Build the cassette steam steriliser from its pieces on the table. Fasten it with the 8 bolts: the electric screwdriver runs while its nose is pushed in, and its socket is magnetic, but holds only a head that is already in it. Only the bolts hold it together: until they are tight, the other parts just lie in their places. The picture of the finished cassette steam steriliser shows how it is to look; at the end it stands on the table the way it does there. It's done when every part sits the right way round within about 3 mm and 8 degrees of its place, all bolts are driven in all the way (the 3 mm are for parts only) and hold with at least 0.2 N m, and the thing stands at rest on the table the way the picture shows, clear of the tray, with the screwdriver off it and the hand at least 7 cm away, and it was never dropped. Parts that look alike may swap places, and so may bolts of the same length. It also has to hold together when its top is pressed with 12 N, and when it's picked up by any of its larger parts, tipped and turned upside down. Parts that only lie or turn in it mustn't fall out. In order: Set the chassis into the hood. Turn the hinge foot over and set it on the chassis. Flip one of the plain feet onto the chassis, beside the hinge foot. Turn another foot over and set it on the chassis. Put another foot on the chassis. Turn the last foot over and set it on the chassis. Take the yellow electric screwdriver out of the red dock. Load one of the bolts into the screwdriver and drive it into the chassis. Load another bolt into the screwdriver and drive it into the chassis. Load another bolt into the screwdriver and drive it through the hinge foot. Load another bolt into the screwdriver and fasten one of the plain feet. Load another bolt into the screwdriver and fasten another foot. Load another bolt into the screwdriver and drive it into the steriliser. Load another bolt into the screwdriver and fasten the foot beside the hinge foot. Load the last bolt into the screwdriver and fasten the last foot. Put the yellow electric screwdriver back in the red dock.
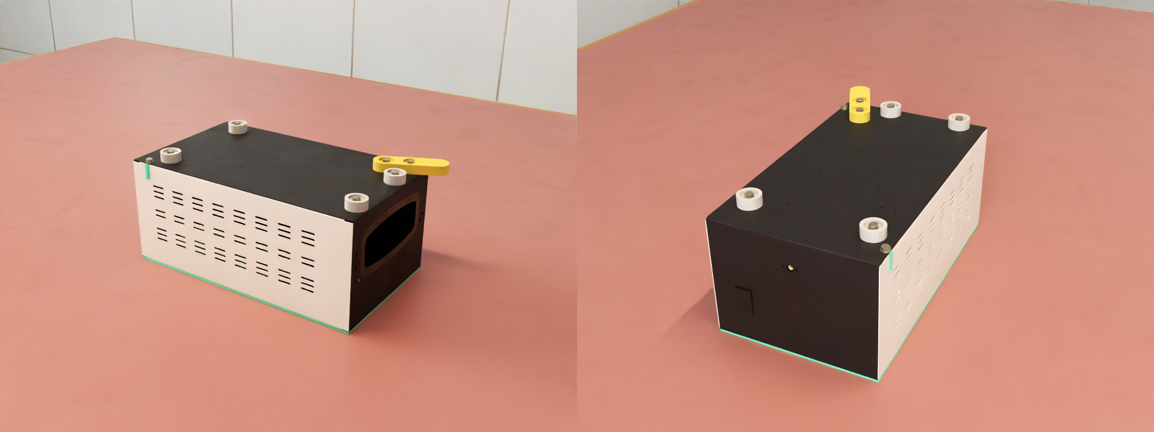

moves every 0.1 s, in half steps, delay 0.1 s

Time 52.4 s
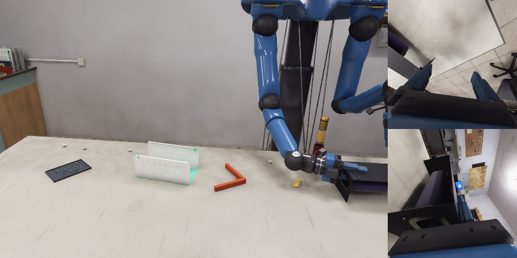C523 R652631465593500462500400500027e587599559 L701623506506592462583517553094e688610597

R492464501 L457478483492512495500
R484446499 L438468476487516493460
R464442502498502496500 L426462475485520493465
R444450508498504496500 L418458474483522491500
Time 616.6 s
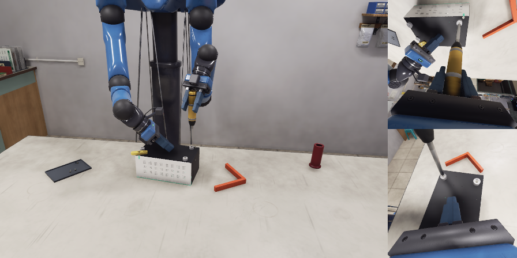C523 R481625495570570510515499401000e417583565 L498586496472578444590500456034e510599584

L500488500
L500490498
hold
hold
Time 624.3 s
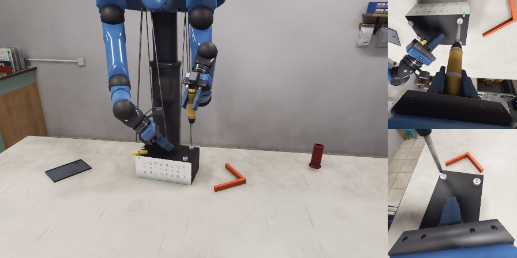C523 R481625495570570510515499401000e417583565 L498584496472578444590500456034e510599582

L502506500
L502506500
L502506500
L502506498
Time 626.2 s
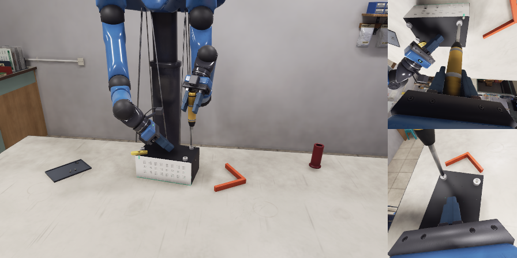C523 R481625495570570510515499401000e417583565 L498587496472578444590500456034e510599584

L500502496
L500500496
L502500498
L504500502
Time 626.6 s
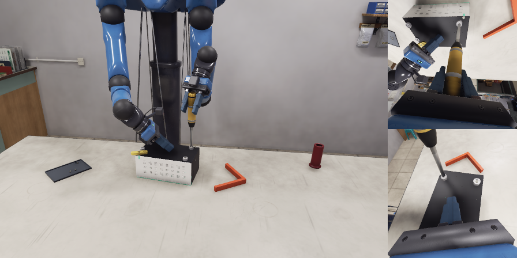C523 R481625495570570510515499401000e417583565 L498588495472578444590500456034e510599585

L504500504
L500498504
L496500502
L494500498
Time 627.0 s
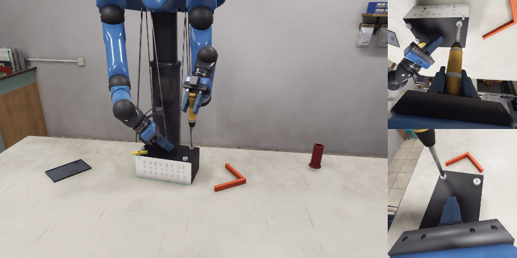C523 R481625495570570510515499401000e417583565 L498588496472578444590500456034e510600585

hold
L500498494
hold
L504500498
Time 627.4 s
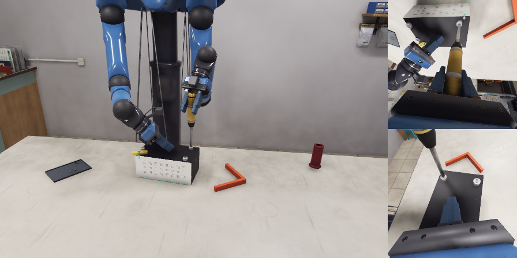C523 R481625495570570510515499401000e417583565 L497588496472578444590500456034e510599585

L504500502
L504500502
L502502502
hold
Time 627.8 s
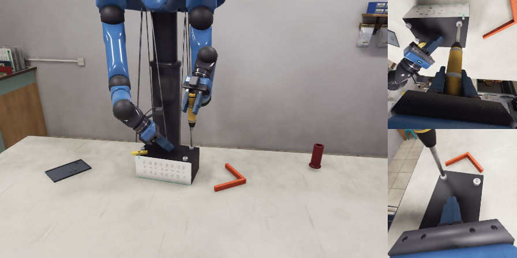C523 R481625495570570510516499401000e417583565 L498588496472578444590500456034e510599585

L500502500
L498502500
hold
L500502498
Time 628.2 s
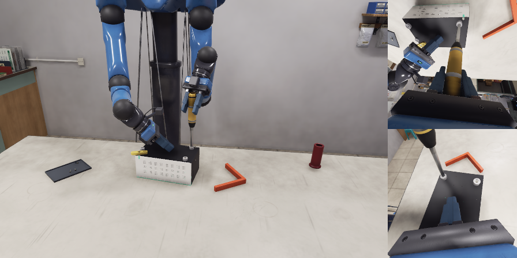C523 R481625495570570510515499401000e417583565 L498588496472577443590500456034e510600586

hold
hold
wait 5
L500504498
L500506498
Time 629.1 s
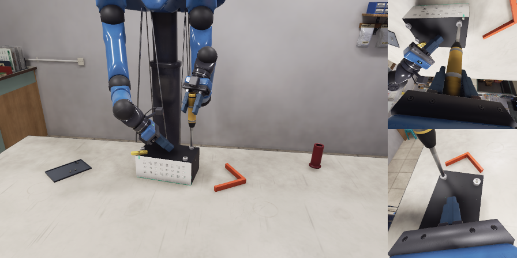C523 R481625495570570510515499401000e417583565 L498588496472578443590500456034e510600585

L500508498
L500510498
R500512502
hold
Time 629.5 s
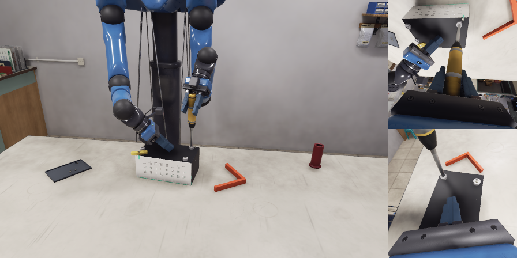C523 R481625495570570510515499401000e417583565 L498589496472578443590500456034e510600586

hold
hold
hold
hold
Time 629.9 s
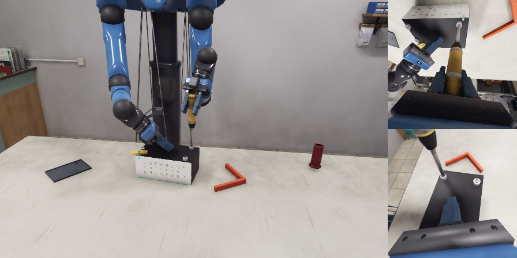C523 R481625495570570510515499401000e417583565 L498589496472577443590500456034e510600586

hold
hold
L500504498
hold
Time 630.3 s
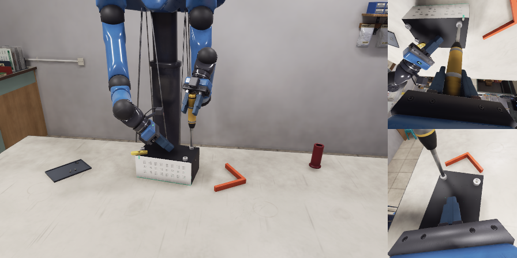C523 R481625495570570510515499401000e417583565 L498589496472577443590500456034e510600586

hold
hold
L500504498
L500500498
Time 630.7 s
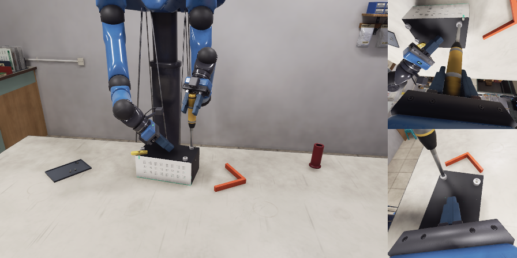C523 R481625495570570510515499401000e417583565 L498589496472577443590500456034e510600586

L500498498
L500498498
hold
hold
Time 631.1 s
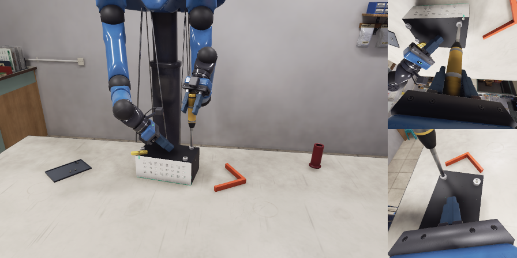C523 R481625495570570510515499401000e417583565 L498588496472578443590500456034e510600586

R500510502
hold
hold
hold
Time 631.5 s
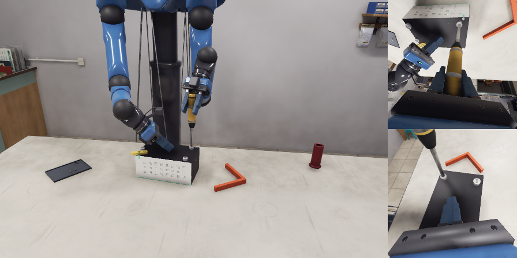C523 R481625495570570510515499401000e417583565 L498588496472578444590500456034e510600585

hold
hold
L500500500
L500504500
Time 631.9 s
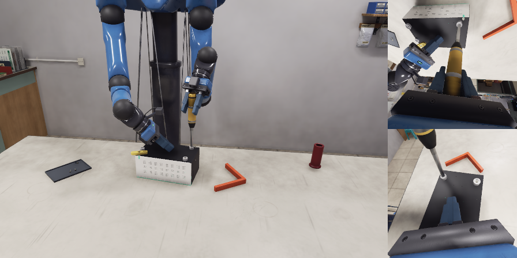C523 R481625495570570510516499401000e417583565 L498588496472578444590500456034e510600585

L500506500
L502508498
hold
hold
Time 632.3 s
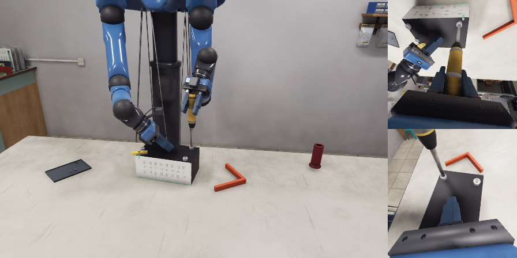C523 R481625495570570510515499401000e417583565 L498589496472577443590500456034e510600586

R500512502
L500508498
hold
hold
hold
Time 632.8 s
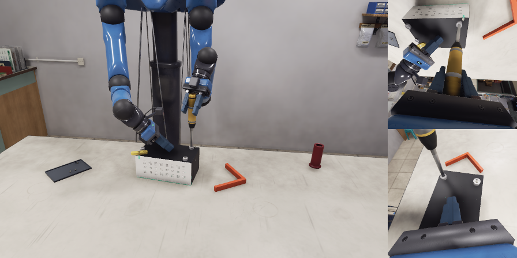C523 R481625495570570510515499401000e417583565 L498589496472577443590500456034e510600586

hold
hold
hold
L500508498
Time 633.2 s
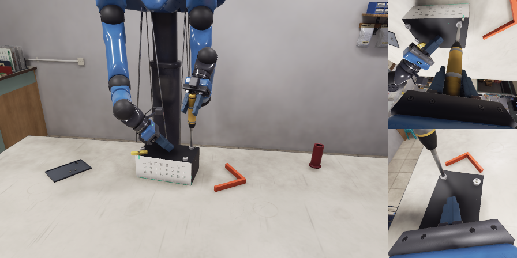C523 R481625495570570510515499401000e417583565 L498589496472578443590500456034e510600586

hold
hold
hold
hold
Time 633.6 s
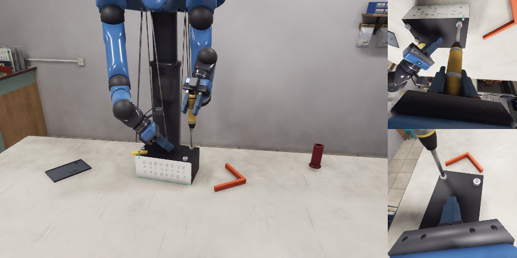C523 R481625495570570510515499401000e417583565 L498589496472577443590500456034e510600586

hold
hold
hold
hold
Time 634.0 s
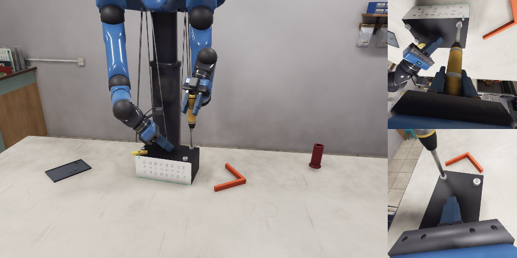C523 R481625495570570510515499401000e417583565 L498589496472578443590500456034e510600586

hold
hold
L500508496
hold
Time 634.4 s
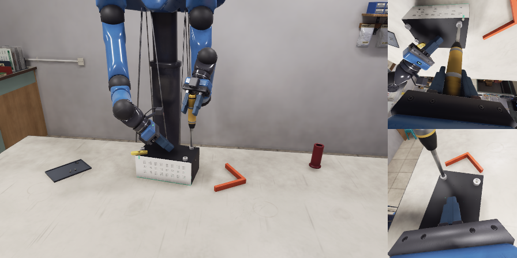C523 R481625495570570510515499401000e417583565 L498589496472578443590500456034e510600586

hold
L500508498
hold
hold
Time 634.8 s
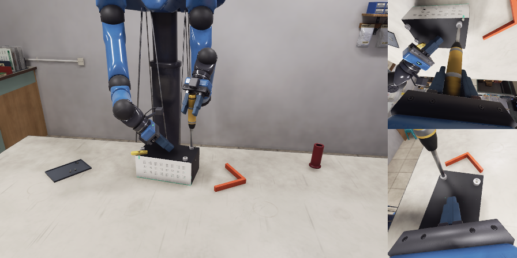C523 R481625495570570510515499401000e417583565 L498589496472578443590500456034e510600586

L502508498
hold
hold
hold
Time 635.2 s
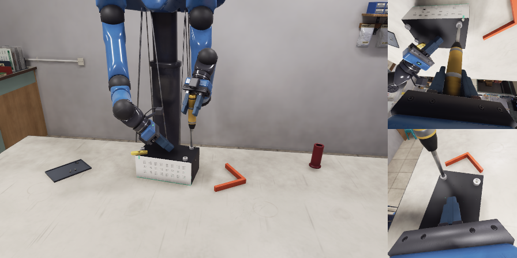C523 R481625495570570510515499401000e417583565 L498590496472577443590500456034e510600587

L500508496
hold
hold
hold
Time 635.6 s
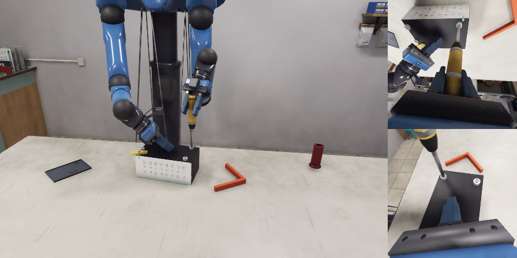C523 R481625495570570510515499401000e417583565 L498590496472578444590500456034e510600586

hold
hold
hold
hold
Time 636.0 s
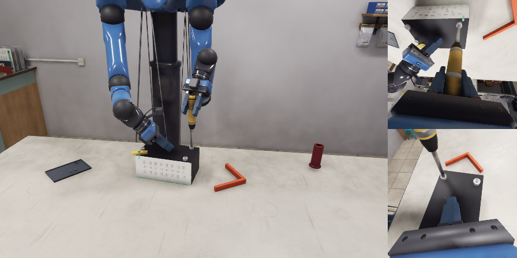C523 R481625495570570510515499401000e417583565 L498590496472578444590500456034e510600586

hold
hold
hold
L500502498
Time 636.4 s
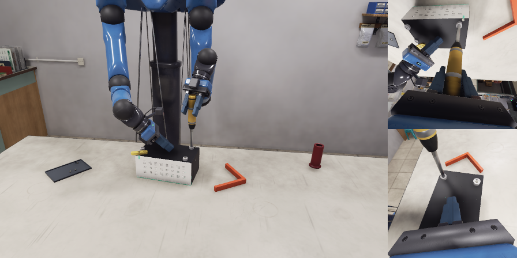C523 R481625495570570510515499401000e417583565 L498590496472578444590500456034e510600587

L502496498
L500488498
L500480498
L500476498
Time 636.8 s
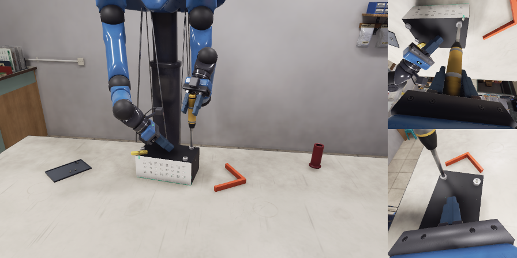C523 R481625495570570510516499401000e417583565 L498588496472578444590500456034e510600586

R500510502 L500482498
L500488498
hold
hold
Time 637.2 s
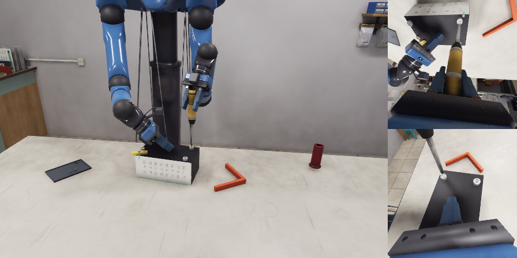C523 R481625495570570510516499401000e417583565 L498585496472578444590500456034e510599582

hold
hold
hold
hold
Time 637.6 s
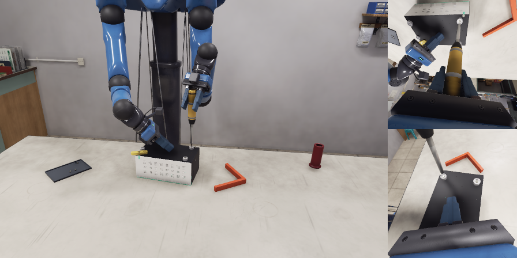C523 R481625495570570510516499401000e417583565 L498585496472578444590500456034e510599582

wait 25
R500508502
R496504500
R492496501
R476482500498504502500
R462468497496508504514
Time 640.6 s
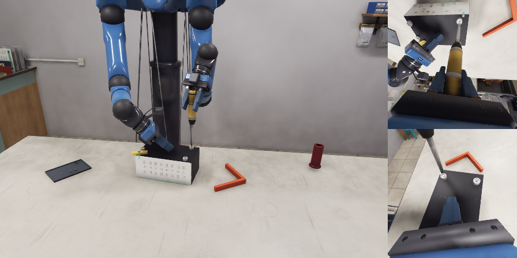C523 R481625495570571511516499401000e417583565 L498585495472578444590501456034e510599582

R442468496493514511509
R423472495491520515500
R410482496491526519500
R402488497491532521500
